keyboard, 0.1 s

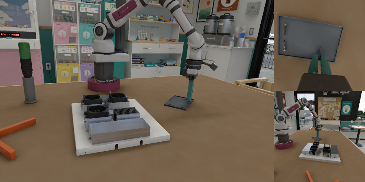R 253 274 807, 2 100 3, 42 -4 91, 6. Camera 298, 2 30 95, 100 -5 0

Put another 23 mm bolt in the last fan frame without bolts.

> a6 r13 s7 i1 l1 x6
